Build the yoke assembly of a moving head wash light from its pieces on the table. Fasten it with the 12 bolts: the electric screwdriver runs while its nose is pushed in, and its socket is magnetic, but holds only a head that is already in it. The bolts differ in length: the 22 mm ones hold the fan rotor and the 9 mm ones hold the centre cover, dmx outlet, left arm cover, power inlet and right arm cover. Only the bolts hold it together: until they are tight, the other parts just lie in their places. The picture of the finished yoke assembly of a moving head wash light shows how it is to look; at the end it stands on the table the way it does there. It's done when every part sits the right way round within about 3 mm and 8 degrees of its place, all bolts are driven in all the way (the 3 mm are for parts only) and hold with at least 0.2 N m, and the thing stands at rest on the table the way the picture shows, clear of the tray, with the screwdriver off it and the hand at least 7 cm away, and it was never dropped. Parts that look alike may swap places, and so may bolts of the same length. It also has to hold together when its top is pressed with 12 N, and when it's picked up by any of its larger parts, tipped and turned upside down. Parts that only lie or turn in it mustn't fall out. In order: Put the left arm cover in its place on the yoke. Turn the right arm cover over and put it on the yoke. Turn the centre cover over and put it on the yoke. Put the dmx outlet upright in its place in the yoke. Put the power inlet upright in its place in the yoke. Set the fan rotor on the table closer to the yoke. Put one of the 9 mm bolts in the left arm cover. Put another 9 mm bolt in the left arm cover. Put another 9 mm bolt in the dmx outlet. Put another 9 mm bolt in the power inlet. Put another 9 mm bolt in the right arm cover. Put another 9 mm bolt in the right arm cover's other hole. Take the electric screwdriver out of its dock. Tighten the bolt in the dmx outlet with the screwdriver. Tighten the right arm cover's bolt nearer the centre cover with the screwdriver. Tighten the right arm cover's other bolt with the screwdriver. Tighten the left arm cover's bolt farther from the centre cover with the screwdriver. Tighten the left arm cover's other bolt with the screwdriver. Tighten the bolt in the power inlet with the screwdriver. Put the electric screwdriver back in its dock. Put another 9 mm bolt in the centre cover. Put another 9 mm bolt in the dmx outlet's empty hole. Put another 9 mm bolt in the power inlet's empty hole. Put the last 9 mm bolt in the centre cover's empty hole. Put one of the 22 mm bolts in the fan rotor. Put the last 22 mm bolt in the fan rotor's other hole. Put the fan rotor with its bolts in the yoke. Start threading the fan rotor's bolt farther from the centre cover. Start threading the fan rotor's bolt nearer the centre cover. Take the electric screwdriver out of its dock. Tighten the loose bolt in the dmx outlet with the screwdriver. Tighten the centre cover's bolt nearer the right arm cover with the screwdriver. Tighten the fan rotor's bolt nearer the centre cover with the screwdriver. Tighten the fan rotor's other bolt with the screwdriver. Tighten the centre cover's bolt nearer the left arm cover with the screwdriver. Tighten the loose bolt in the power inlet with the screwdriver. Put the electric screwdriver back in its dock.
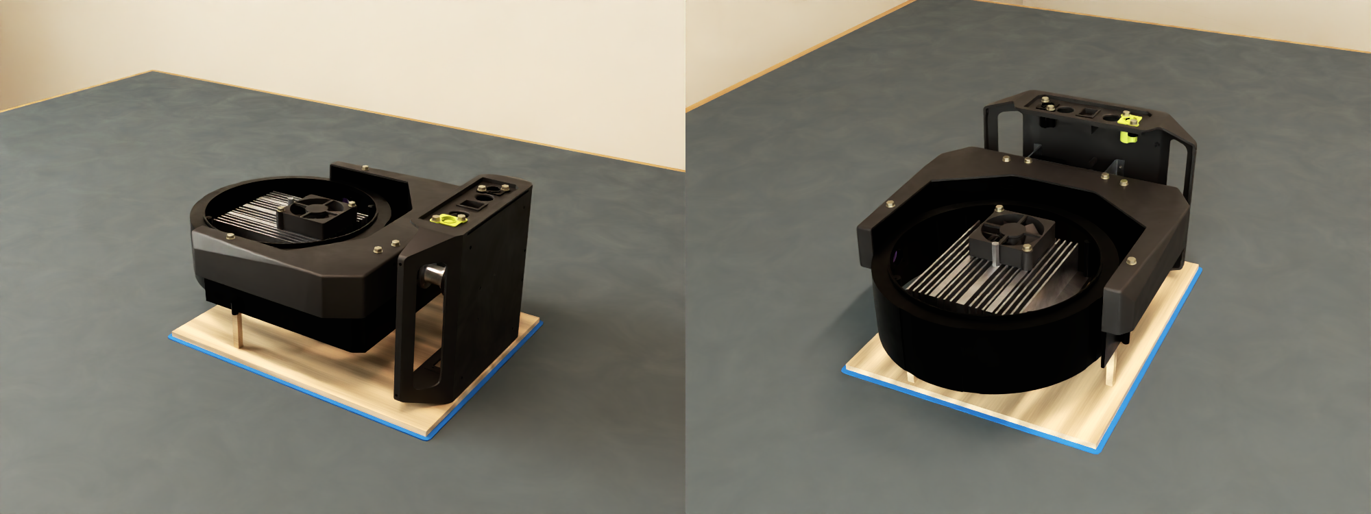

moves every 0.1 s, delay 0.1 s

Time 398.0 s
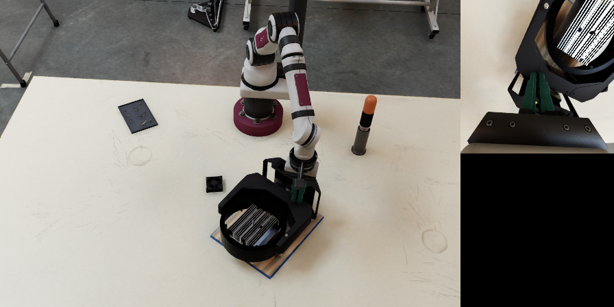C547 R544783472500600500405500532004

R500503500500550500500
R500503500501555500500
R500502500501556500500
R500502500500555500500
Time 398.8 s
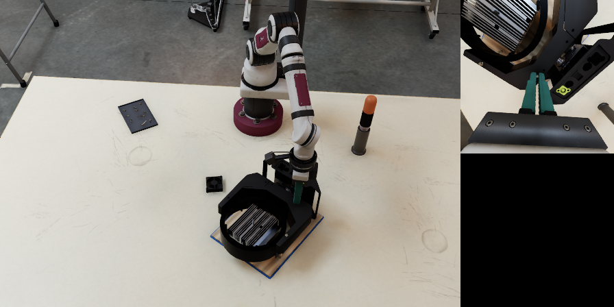C547 R546784473500600499528501596004

R500502500501556499500
R500502500501556499500
R501502500500556500500
R501502500500555500500
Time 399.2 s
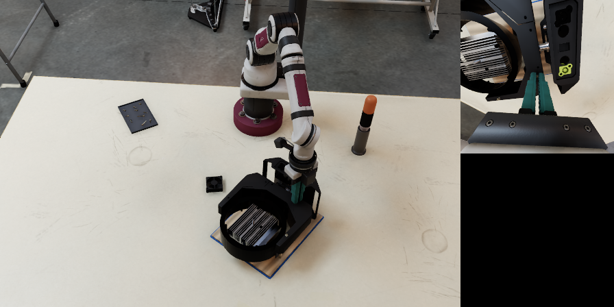C547 R547784473500600500589500546004

R500502500500556499500
R500502500500556499500
R500502500500555500500
R500502500500556500500
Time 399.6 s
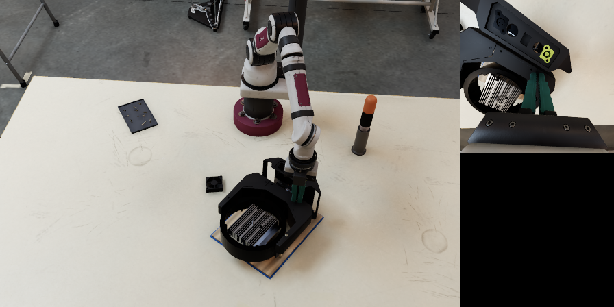C547 R547784472499600499595500468004

R500502500500556499500
R500502500500556499500
R500502500500555500500
R500502500500556500500
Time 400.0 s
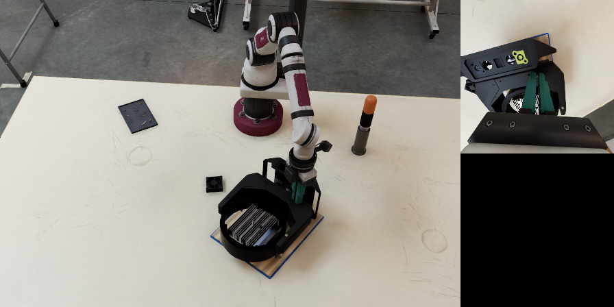C547 R546784471499600500541500409004

R500502500500555499500
R500502500500555499500
R500502500500556500500
R500502500500556500500
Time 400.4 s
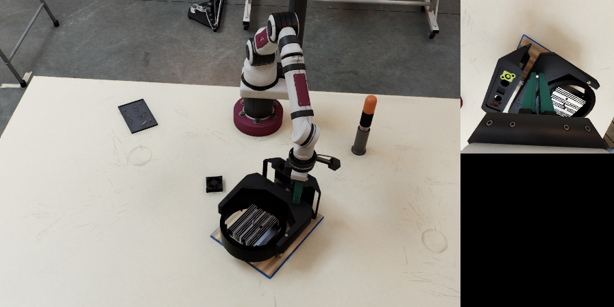C547 R545784471500600501463500407004

R500502500500544500500
R500502500500522500500
hold
hold
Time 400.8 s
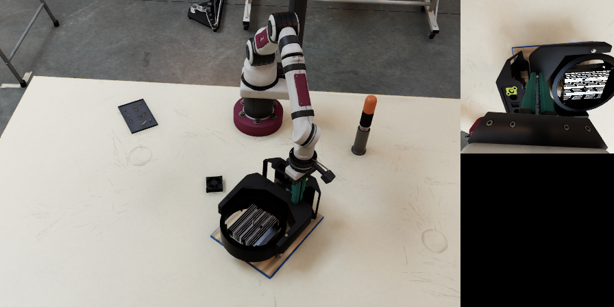C547 R545784471500600501424500436004

hold
R500501500
R500500500
R500499500
R500498500
R500498500500506500500
R500498500500524500500
R500498500500540500500
R500498500500544500500
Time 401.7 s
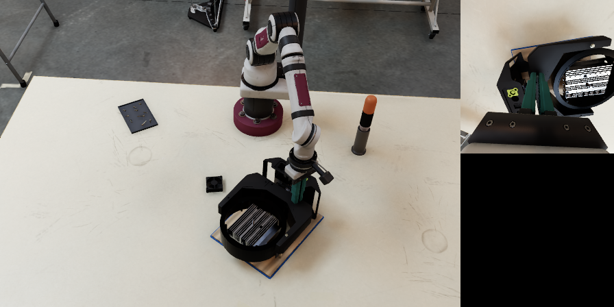C547 R544784471500600501414500448004

R500498500500537500500
R500498500500521500500
hold
hold
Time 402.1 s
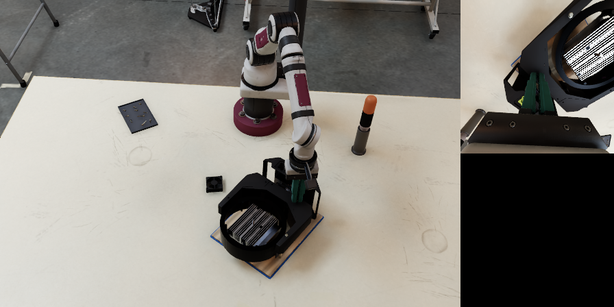C547 R544784472500600500400500496004

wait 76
R500498500500500500515
R500498500500500500505
hold
hold
hold
hold
hold
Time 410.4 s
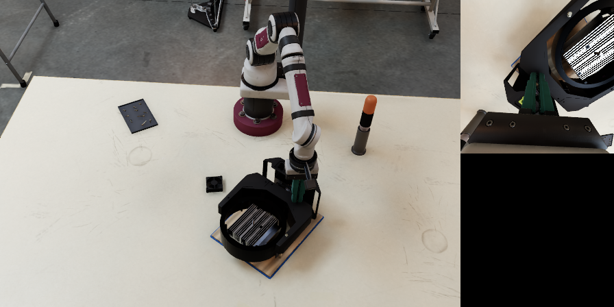C547 R544784472500600501400500497004

hold
R500499500
R500494500
R498488501
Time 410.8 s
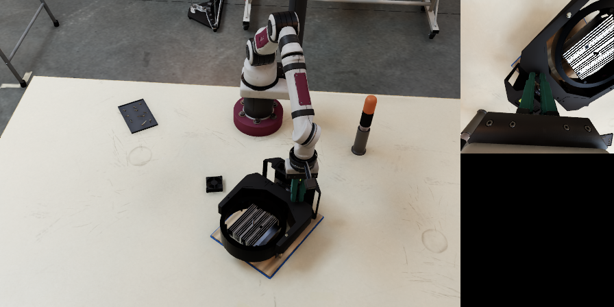C547 R544783472500600500400500497009

R486487507501496499500
R472488514501492499500
R461494521502489499500
R454499525502488499500
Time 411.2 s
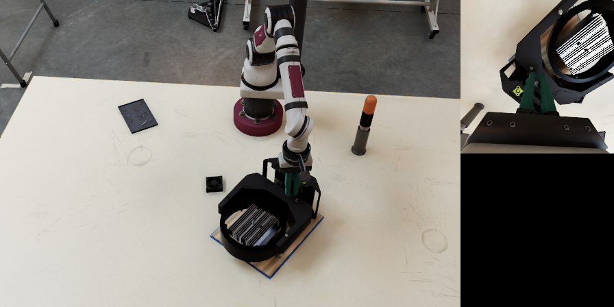C547 R538778475501600501400501491009

R452502527503487499500
R453503527503487500503
R453505529503487500500
R454506531502487500500
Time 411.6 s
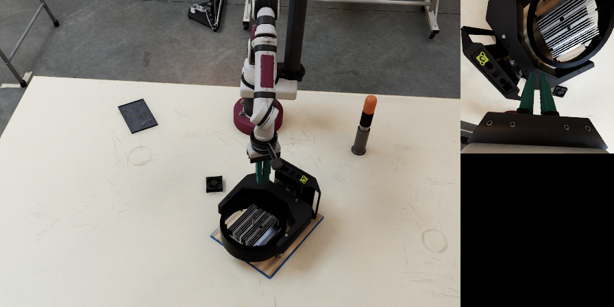C547 R519778485503600504404504473009

R455507533502487499500
R457508534502487499500
R458509535502487499500
R459509535502487499500
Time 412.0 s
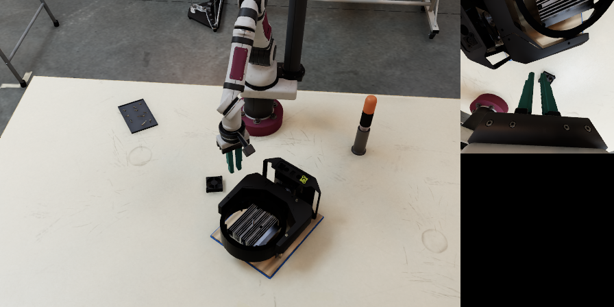C547 R500781498505600506411507455012

R459509535502486499500
R460510536501486499500
R461510537500485499500
R461509537500485499500
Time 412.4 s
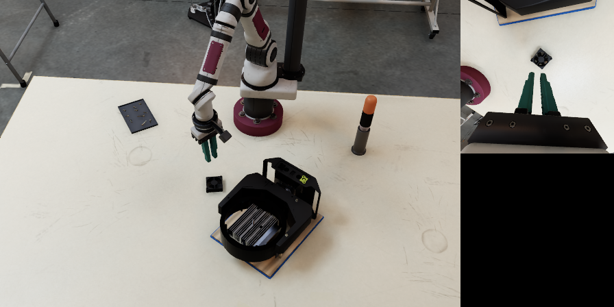C547 R483785512507599508422510439012

R460509536500485499500
R459510537500485499500
R459511538499485499500
R459511537499485500500
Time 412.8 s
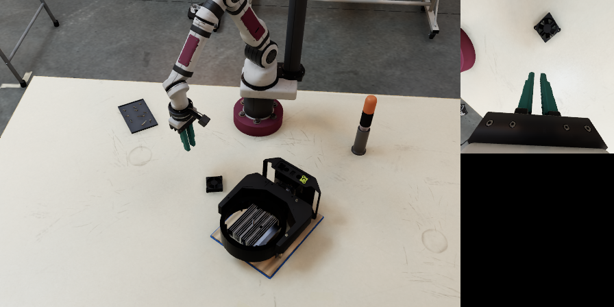C547 R466789527509599508437511423012

R460510537499485501500
R459510537498485501500
R459510537498486501500
R459510537498486502500
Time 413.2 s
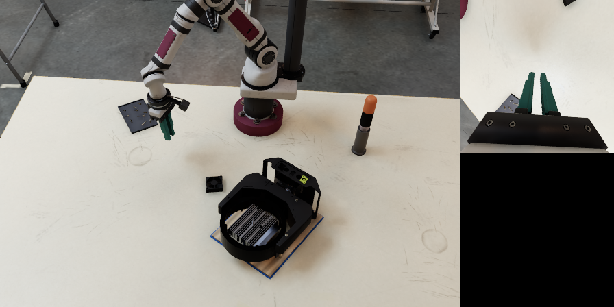C547 R450793543509599505455509411012

R461510537498486503500
R461510538498486504500
R461509538499487505500
R460509538499487505500
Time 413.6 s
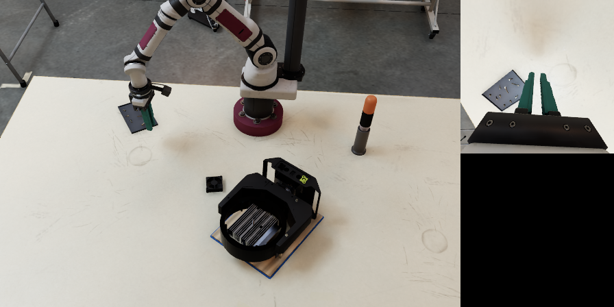C547 R433797558506600502474504404012

R460510538500487505500
R461510538500487506500
R463510537500488507500
R467510534501490507500
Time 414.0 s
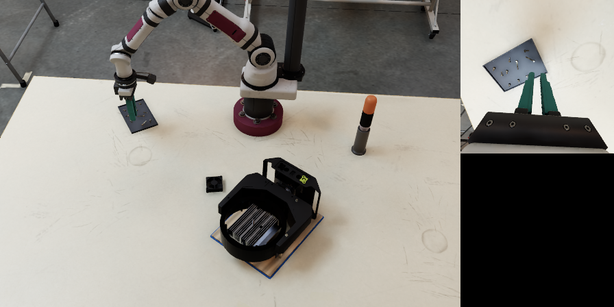C547 R417801573500600500492500400012

R476510524501492505500
R484508515501495503500
R492505508
R497502503
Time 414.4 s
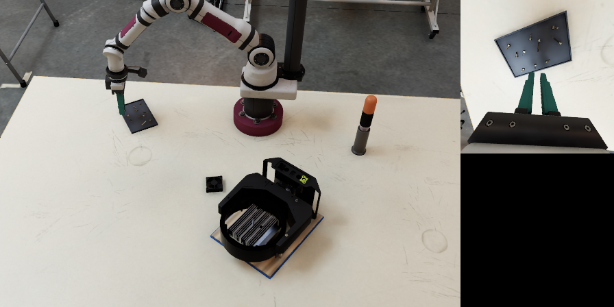C547 R407805584494600500504500400012

R499501500500500501500
hold
hold
hold
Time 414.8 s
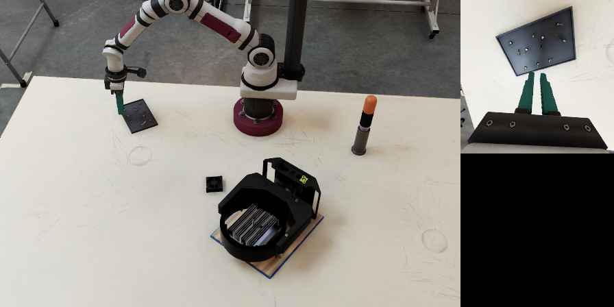C547 R406806585493600500505500400012

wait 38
R504501500
R510503501
R514506501500501500500
R515508501
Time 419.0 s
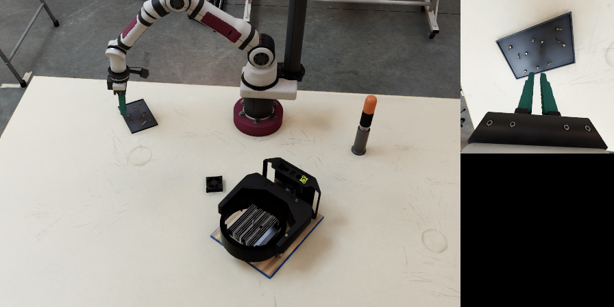C547 R409806585492600500504500400012

R512508501500501500500
R506509500
R501508500
R500506500
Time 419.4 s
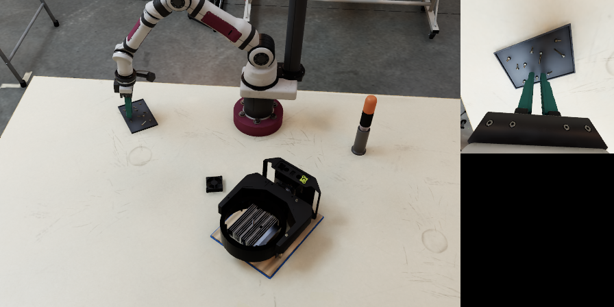C547 R413810585492600500503500400012

R500503500
R500502500
hold
R500500500500500500488
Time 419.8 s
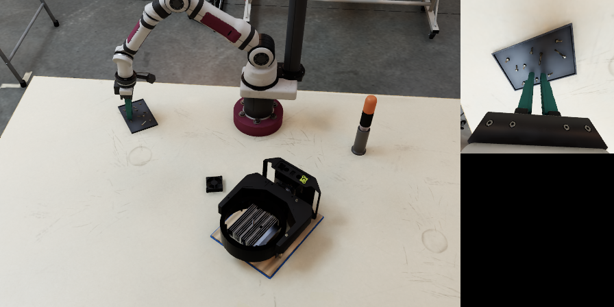C547 R413812585492600500503500400012

hold
hold
hold
hold
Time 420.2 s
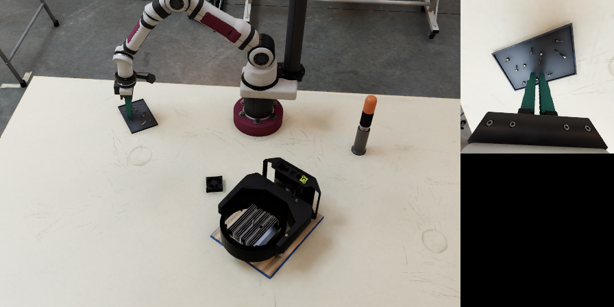C547 R413812585492600500503500400006

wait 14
R500499500
R500494500
R501487498500500499500
R511484489500500495500
R522486479499500489500
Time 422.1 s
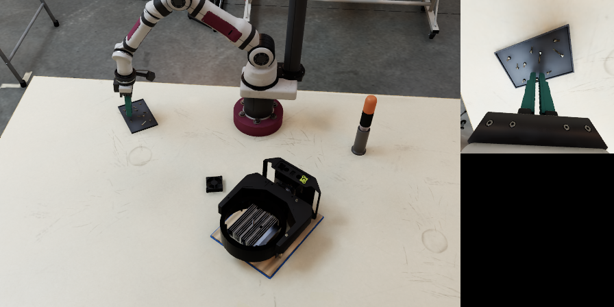C547 R413809585493600500503500400006

R532489470498500484500
R538491465498500481500
R541494463499500479500
R543496463499500478500
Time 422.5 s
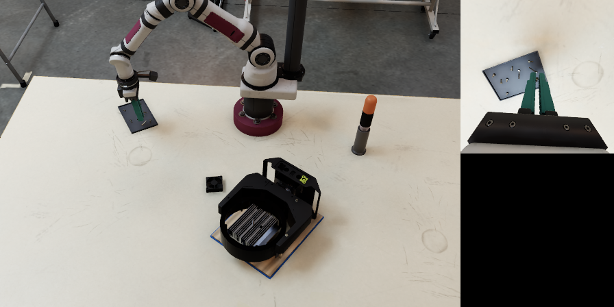C547 R427803572515599499503499400006

R543499462498500478500
R543500462498500478500
R542501462499500479500
R542501462500500479500
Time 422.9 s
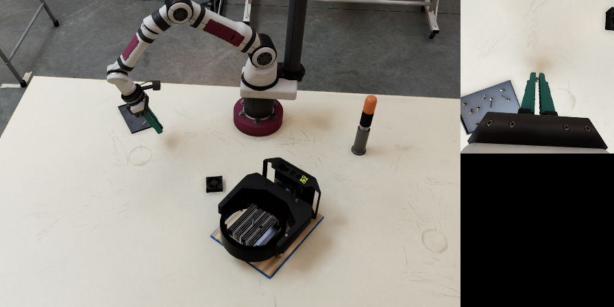C547 R444803556544590499503498400006

R542501463500500479500
R542501464499500479500
R542501464499500480500
R542500464500500480500
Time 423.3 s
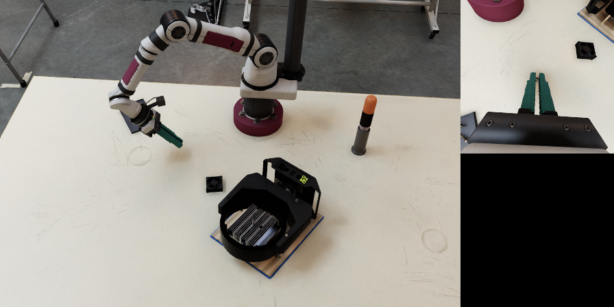C547 R461803541568573501503498400006

R541499464500500480500
R540498463500501480500
R540497463501501480500
R539496464501501481500
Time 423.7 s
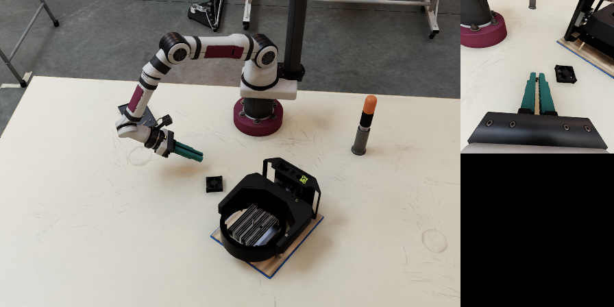C547 R478803526586551502503499400006

R534497469501501484500
R527500475501501487500
R516505485500502491500
R506509495
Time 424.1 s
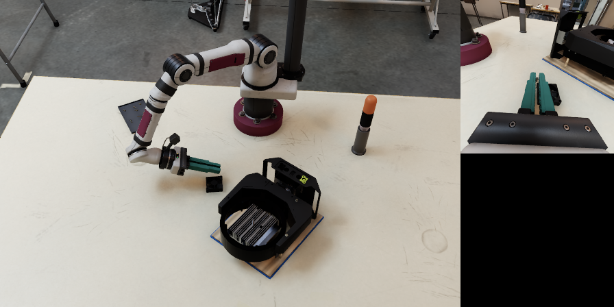C547 R491803514595532503503501400006

R501507499
hold
R500501500
hold
hold
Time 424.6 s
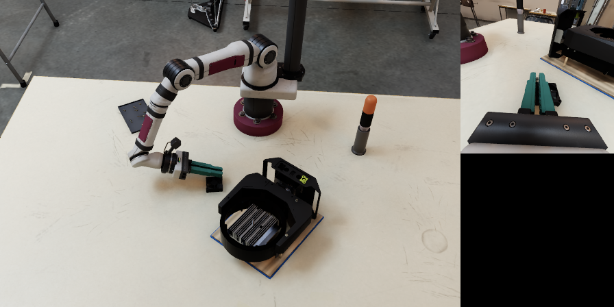C547 R492805513595530502502500400006

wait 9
R500501500
R500503500
R500503500
R500502500
R500502500
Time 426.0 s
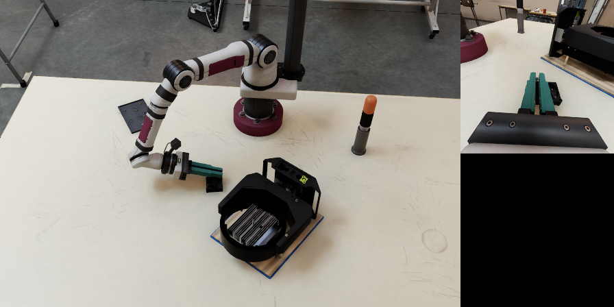C547 R492806513595530502502501400006

hold
R500501500
R499502500
hold
